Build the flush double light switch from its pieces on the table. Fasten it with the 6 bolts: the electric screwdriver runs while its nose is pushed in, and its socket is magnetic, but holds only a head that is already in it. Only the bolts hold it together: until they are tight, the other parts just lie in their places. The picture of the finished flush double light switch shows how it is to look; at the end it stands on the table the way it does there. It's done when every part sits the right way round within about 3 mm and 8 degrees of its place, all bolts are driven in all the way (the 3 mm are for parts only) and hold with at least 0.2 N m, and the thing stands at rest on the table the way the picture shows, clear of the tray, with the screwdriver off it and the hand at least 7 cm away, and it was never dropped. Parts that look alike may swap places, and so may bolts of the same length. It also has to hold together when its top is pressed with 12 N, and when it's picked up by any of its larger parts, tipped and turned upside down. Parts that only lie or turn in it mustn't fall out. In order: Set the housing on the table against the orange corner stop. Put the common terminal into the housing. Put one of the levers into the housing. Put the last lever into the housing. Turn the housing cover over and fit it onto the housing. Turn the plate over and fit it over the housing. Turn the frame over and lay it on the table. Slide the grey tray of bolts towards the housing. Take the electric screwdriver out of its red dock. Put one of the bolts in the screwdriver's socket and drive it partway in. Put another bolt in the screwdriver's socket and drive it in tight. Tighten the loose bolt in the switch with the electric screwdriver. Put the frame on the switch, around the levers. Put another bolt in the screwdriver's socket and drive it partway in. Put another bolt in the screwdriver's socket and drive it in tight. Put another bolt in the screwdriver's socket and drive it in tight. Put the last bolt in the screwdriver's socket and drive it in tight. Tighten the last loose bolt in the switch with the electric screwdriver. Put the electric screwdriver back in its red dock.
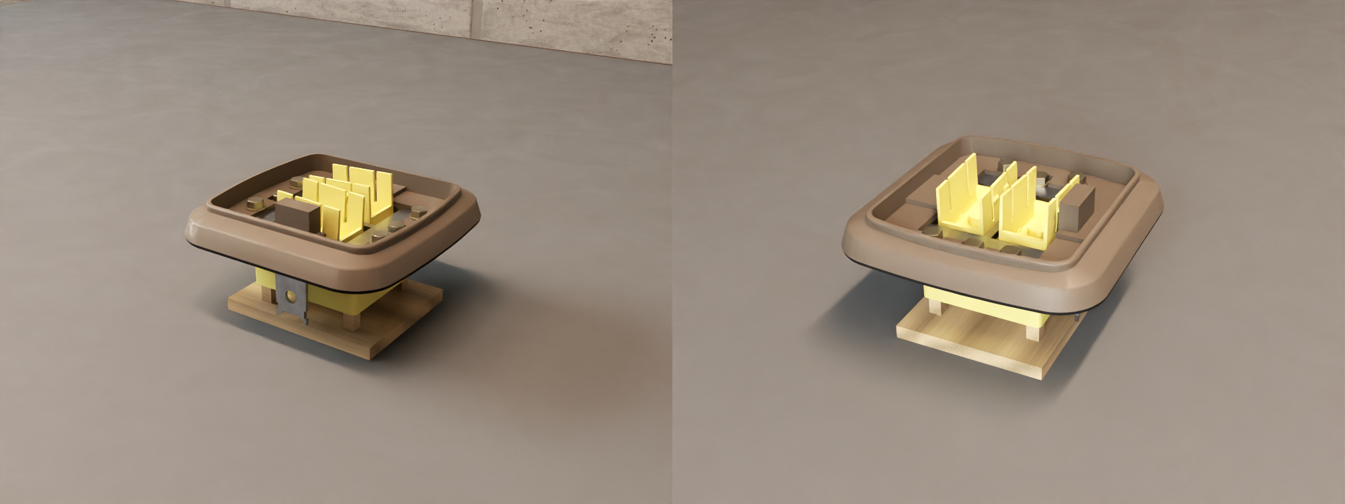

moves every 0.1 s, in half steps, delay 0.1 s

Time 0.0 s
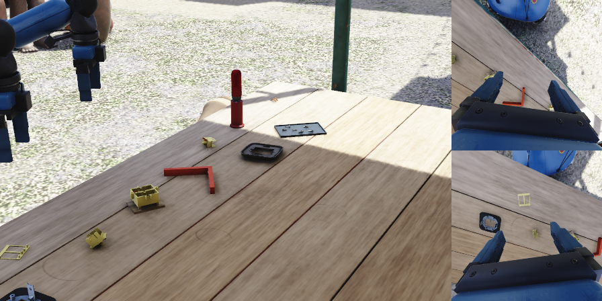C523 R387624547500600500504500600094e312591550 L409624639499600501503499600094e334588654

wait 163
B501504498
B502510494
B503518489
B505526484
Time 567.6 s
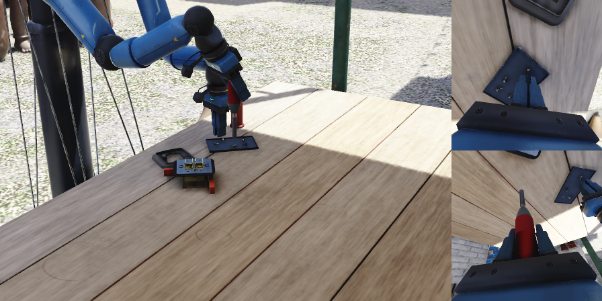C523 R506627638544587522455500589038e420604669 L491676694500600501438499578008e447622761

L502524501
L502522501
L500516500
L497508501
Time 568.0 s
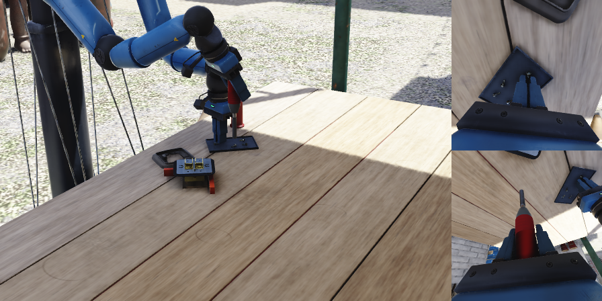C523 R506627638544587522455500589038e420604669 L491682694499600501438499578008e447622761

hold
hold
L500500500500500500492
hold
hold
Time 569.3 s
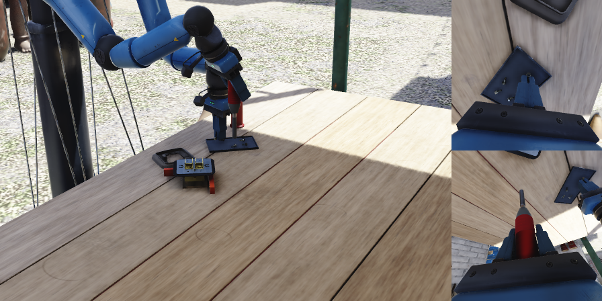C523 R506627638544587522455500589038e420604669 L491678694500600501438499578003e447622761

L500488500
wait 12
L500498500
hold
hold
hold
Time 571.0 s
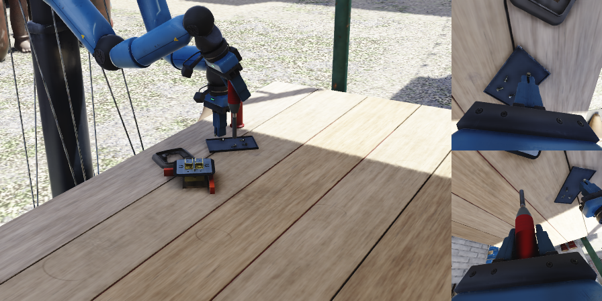C523 R506627638544587522455500589038e420604669 L491676694499600501438499578003e447622760

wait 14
L498498495497498501500
L500496487490494502500
L501496474480486506500
L503496460471478511500
L506494448462474515500
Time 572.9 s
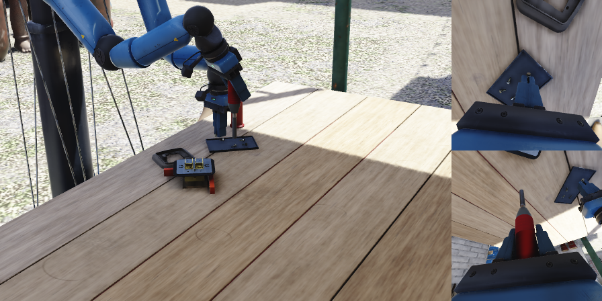C523 R506627638544587522455500589038e420604669 L491675689496599490432505573003e448622761

L506492439455470517500
L507490437453468516500
L507488437453468516500
L507486437452468518500
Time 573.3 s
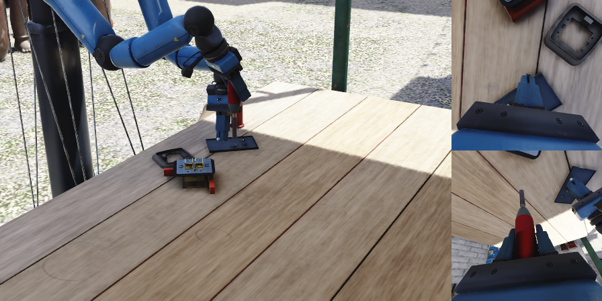C523 R506627638544587522455500589038e420604669 L493674677491592461418515555003e449623764

L508486435452466518500
L511486434453466516500
L512484437451468515500
L512482440451468515500
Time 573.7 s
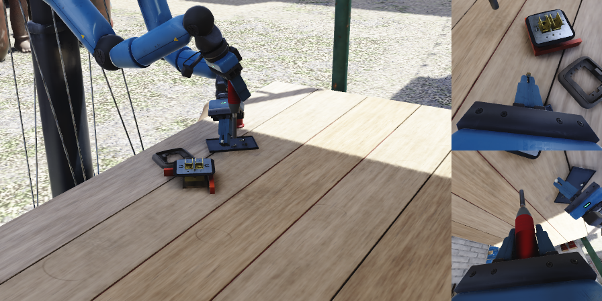C523 R506627638544587522455500589038e420604669 L495671663494571430405518526003e448624766

L512482440453468516500
L513482444456470515500
L512482450460472515500
L512486459466476511500
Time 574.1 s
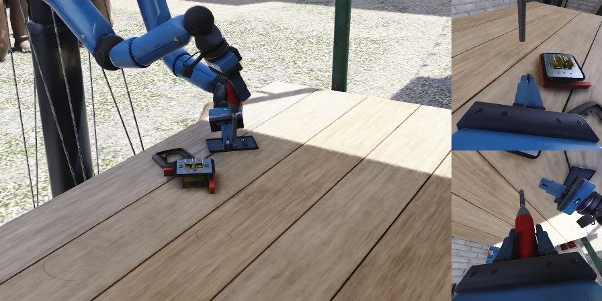C523 R506627638544587522455500589038e420604669 L498667648508540408400508495003e447624764

L510490465474480508500
L510492469484486506500
L507494470492492503500
L506494472495496502500
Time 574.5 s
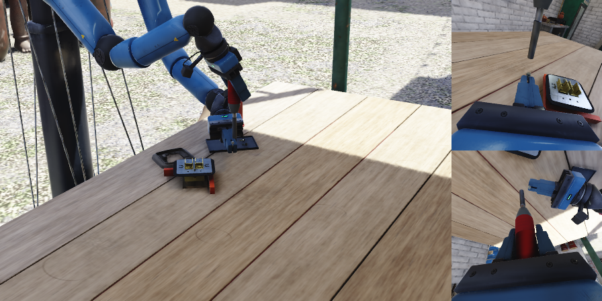C523 R506627638544587522455500589038e420604669 L501665640518524405402500481003e449620757

L504496478497500501500
L501496487
L501498494
L499498497
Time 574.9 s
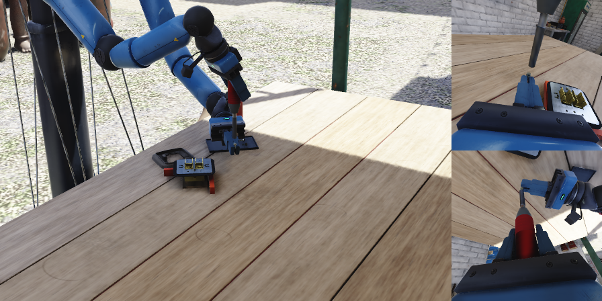C523 R506627638544587522455500589038e420604669 L502664636519523404402500481003e451617753

hold
hold
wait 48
R499500502
R499504502
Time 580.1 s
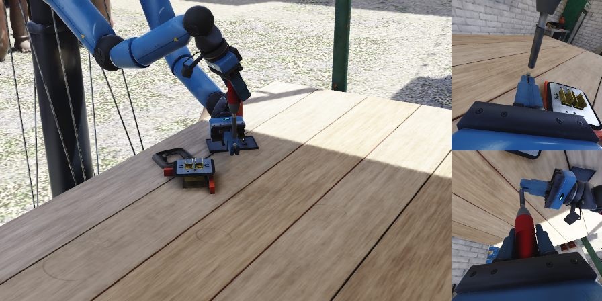C523 R506627638544587522455500589038e420604669 L501664636519523404402500481003e451616753

R500508500
R500512500
R500512500
R500510500
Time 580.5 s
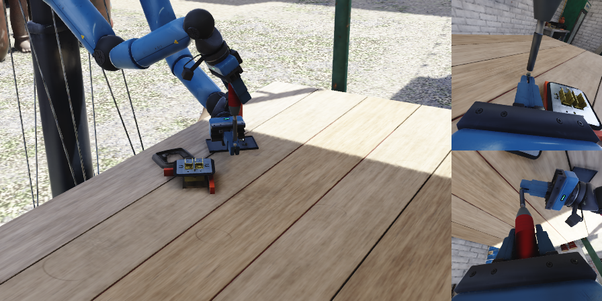C523 R507629638544587522455500589038e419605669 L501664636519523404402500481003e451616753

R500504500
R499500502
hold
hold
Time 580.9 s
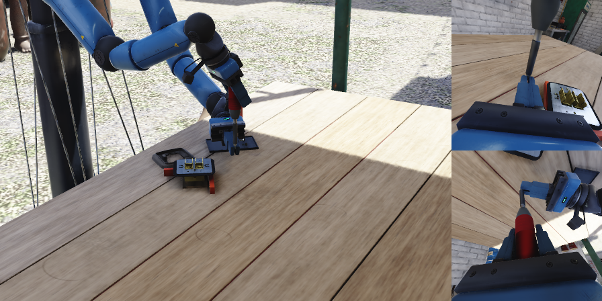C523 R507631638543587522455500589038e419605669 L502664636519523404402499481003e451616753

hold
R497498503
hold
R498498499
R499498497502502501500
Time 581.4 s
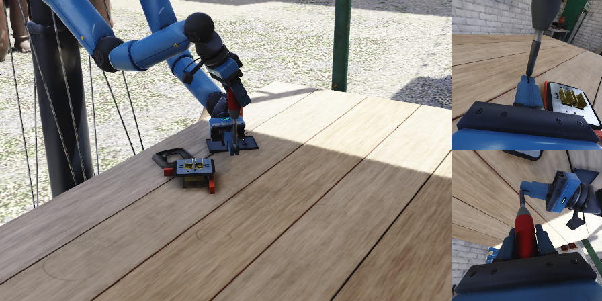C523 R506631639544587522455500589038e419605669 L501665636519523404402499481003e451616753

R502498496500508500500
R502500496500516500500
R501498498500524500500
R501498498500530500500 L499496502
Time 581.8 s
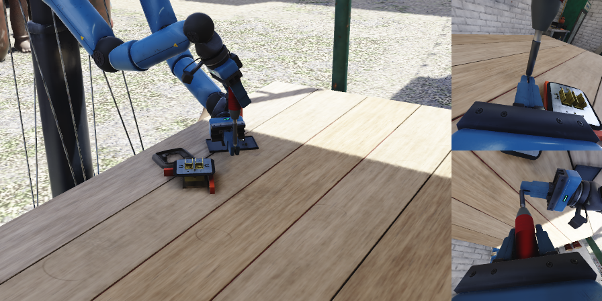C523 R507631638545587519461500592038e418606670 L502664635519523404402499481003e451616753

R502498496500534500500
R500498496500536500500
R501498494501536498500
R501498494500536500500
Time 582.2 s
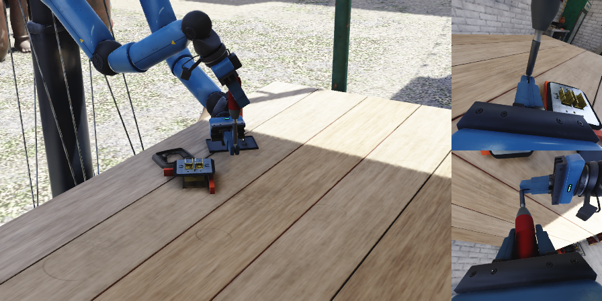C523 R507631636549587505489501599038e416610674 L501664636519523404402500481003e451617753

R501498494500536500500
R499498493501536498500
R499498493501536498500
R500498496500534500500
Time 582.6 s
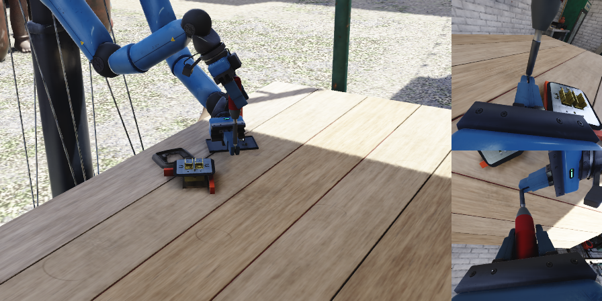C523 R507631635549587493513500599038e416612677 L502664636519523404402499481003e451617753

R498498495500534500500
R495498496501536498500
R495498496501536498500
R495498496500536500500
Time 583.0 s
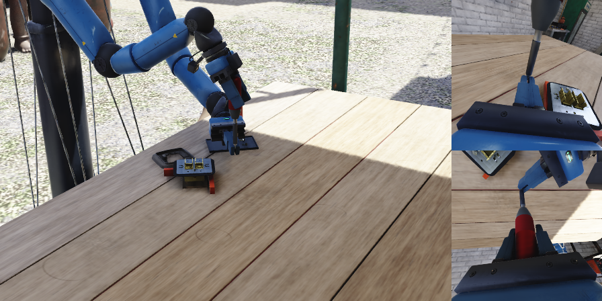C523 R507631633545587478543501590038e416613680 L502664636519523404402499481003e451617753

R495498496500534500500
R495498496502530501500
R497498497502522501500
R498500499500512500500
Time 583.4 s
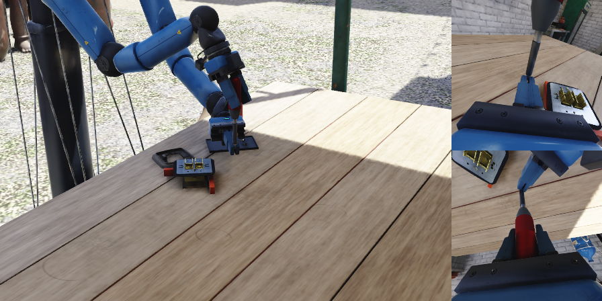C523 R506631632538587469562501578038e418612682 L501664636519523404402500481003e451617753

R499500502
hold
hold
hold
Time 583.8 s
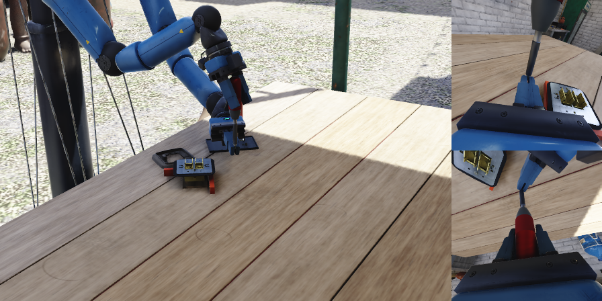C523 R506631632537587467566501575038e418612682 L502664636519523404402499481003e451617753

R500500500
hold
R499496502501498498500
R499496502
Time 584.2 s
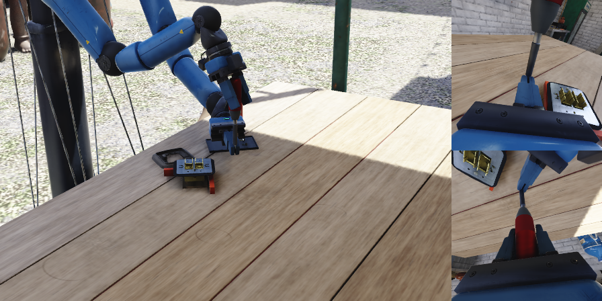C523 R506631632536587467566501575038e418612682 L502664636519523404402499481002e451617753

hold
hold
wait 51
L498500499500500500515
L498500499500500500509
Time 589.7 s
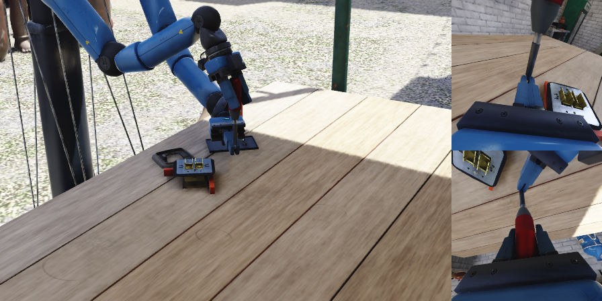C523 R506631632537587467565501576038e418612682 L502664636519523404402499481003e451617753

hold
hold
hold
hold
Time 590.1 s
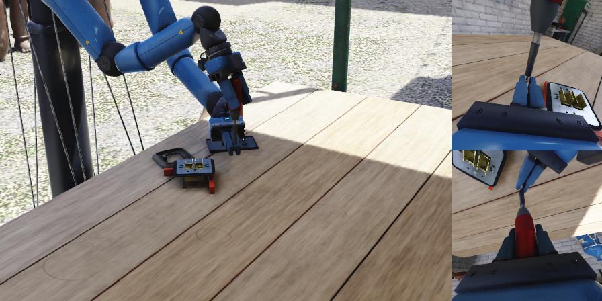C523 R506631632537587467565500576038e418612682 L501664635519523404402499481015e451617753

hold
hold
hold
L499498506
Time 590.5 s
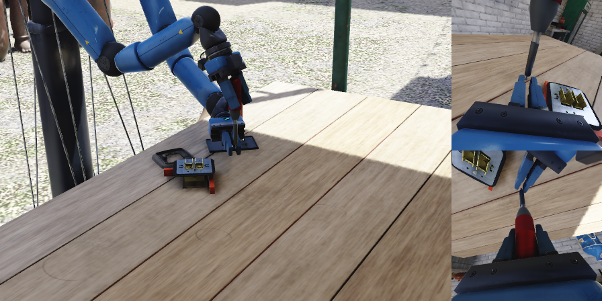C523 R506631632537587467565500576038e418612682 L501664635519523404402499481012e451616753

L499496513
R497494501 L497494516
R497490501 L495494520
R488482503500496500500 L495494520
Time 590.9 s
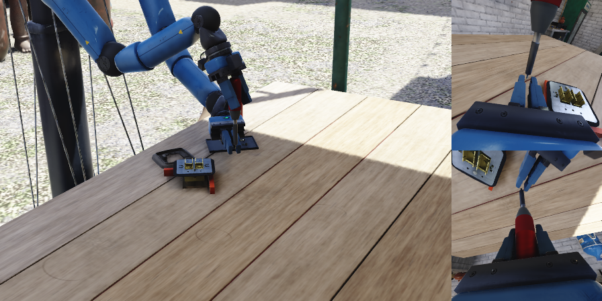C523 R506631632537587467565500576038e418612682 L501664638519523404402499481012e450619756

R472476507500492500500 L495494515
R448480511500484500500 L497494507
R427490515500476500500
R416508514500472500500 L488496497501504498500
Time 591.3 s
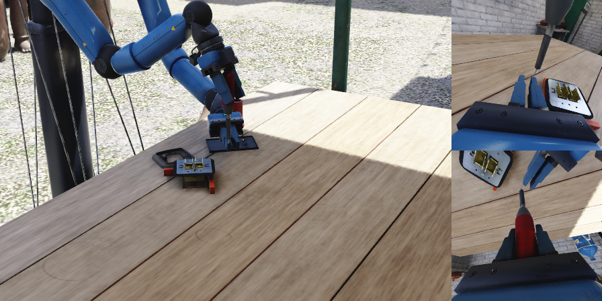C523 R500627634540587470560500580038e414615682 L500663641519523404402499481012e448621760

R416526514500472500500 L475494488503510499488
R428538513500478500500 L453488478504516502500
R449544510499484502500 L431482468504524500500
R472536504499490502500 L427486466504526500500
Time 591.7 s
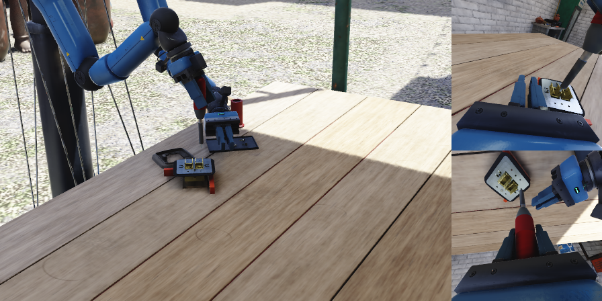C523 R482632637545587478543500590038e399624685 L495662638512525404401500488012e447621759

R489524499 L439496470504524500500
R498512499502500501500 L458506481504518502500
L478508490502510501500
R499498502500500500500 L488510497
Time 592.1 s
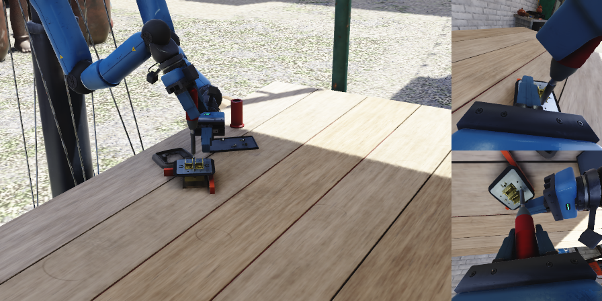C523 R479639637545587481539500592038e395626687 L481661631495528404400500506000e447619754

hold
hold
L500500500
hold
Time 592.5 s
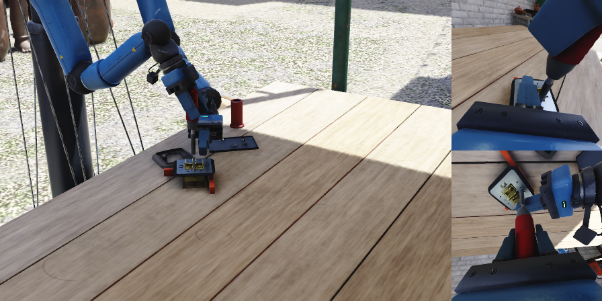C523 R479639637545587481539500592038e394627687 L480662631494528404400500506000e447618754

hold
hold
hold
hold
hold
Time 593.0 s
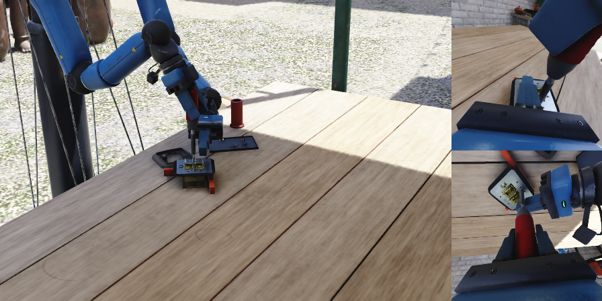C523 R479639637545587481539500592038e394627687 L480662631494528404400500506000e447618753

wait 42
R500498500
R498500499
R498504499
R498506499
R500504500
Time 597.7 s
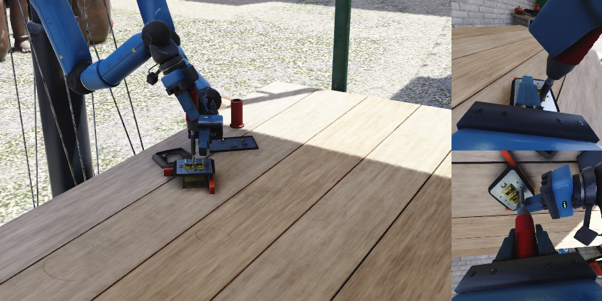C523 R479640637545587481539500592038e394627687 L480662631494528404400500506000e447618753

R500502500
R500502500
hold
R501498503
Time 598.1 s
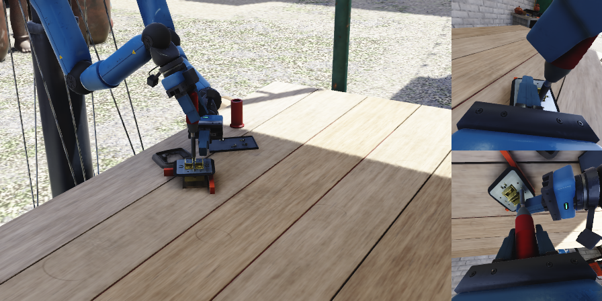C523 R479641636545587481539500592038e394627687 L480662631494528404400500506000e447618753

hold
R498498504
R497498503
R496498500
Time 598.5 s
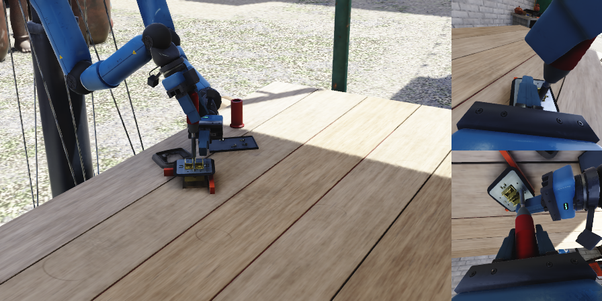C523 R479641637545587480539500592038e394627688 L480662631494528404400500506000e447618753

hold
R496500498 L500498500
R499500497
hold
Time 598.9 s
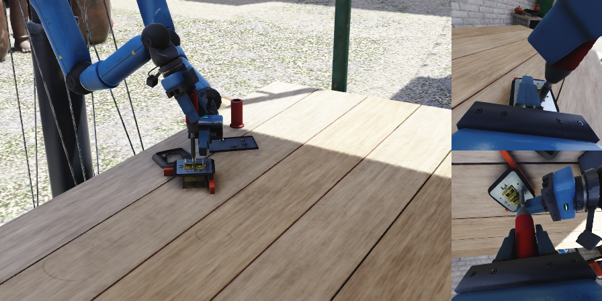C523 R478641637545587481539500592038e393627688 L480662631494528404400500506000e447618753

hold
R502500501
hold
R502502501
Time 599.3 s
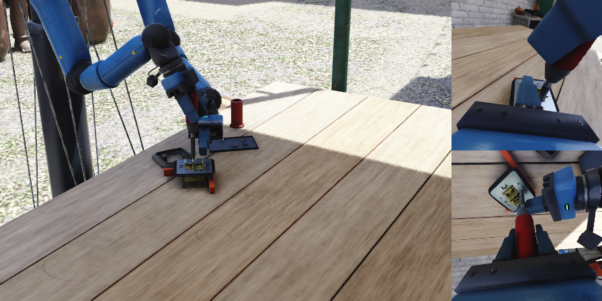C523 R479641636545587481539500592038e394627687 L480662631494528404400500506000e447618753

hold
R501504503
hold
hold
hold
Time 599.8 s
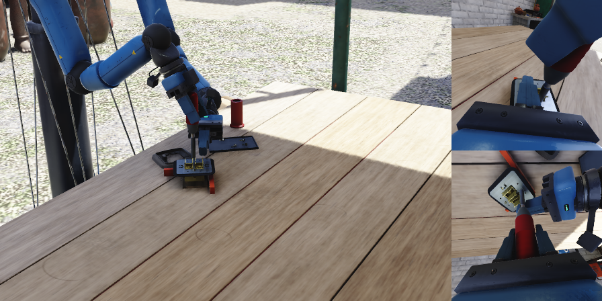C523 R479642637545587480539500592038e394627688 L480662631494528404400500506000e447618753

hold
hold
hold
hold
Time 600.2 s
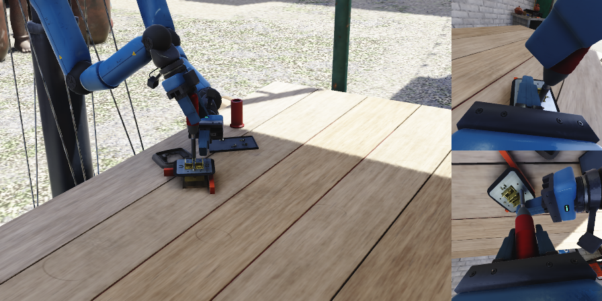C523 R479642637545587481539500592038e394627688 L480662631494528404400500506000e447618753

hold
hold
hold
hold
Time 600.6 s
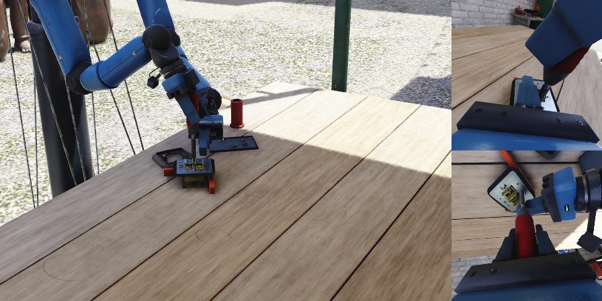C523 R479642637545587481539500592038e394627688 L480662631494528404400500506000e447618753

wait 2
R498500499
R498502499
R498502499
R499502502
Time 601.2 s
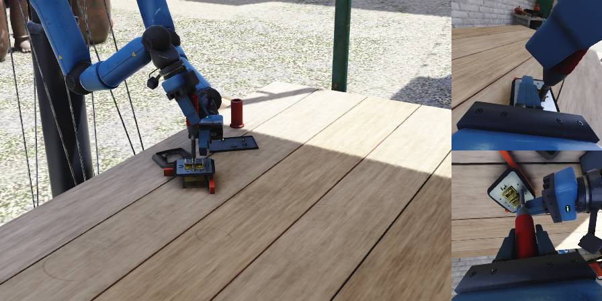C523 R479642636545587481539500592038e393627688 L480662631494528404400500506000e447618753

R499504502
R500504500
R500506500
R500508500
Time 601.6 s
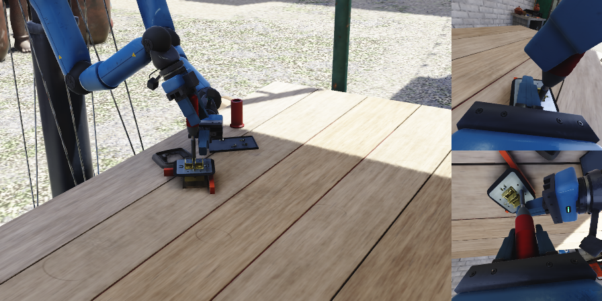C523 R479643636545587480539500592038e393627688 L480662631494528404400500506000e447618753

R500508500
R500508500
R500508500
R499508502
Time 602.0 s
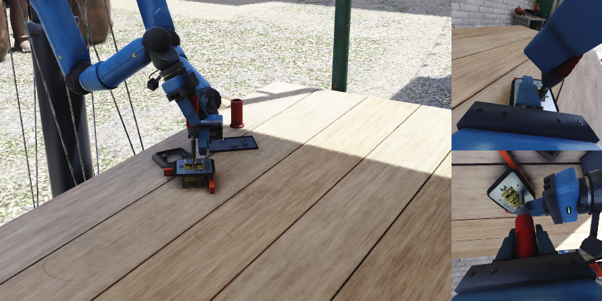C523 R479643636545587481539500592038e393627688 L480662631494528404400500506000e447618753

R497510501
R500510500
R500510500
R500510500
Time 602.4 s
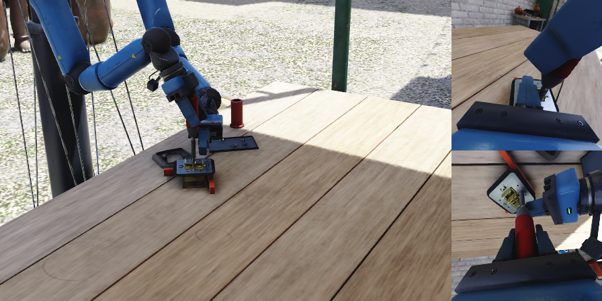C523 R479644637545587480539500592038e393627688 L480662631494528404400500506000e447618753

hold
R500510500
R500512500 L501504498
L501508498
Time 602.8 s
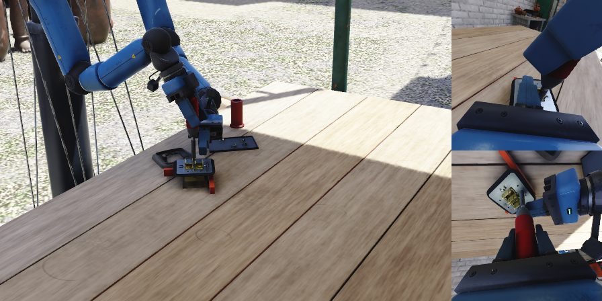C523 R479644637545587480539500592038e393627688 L480662631494528404400500506000e447618753

L501510498
L501512498
R500512500 L501514498
L501512498
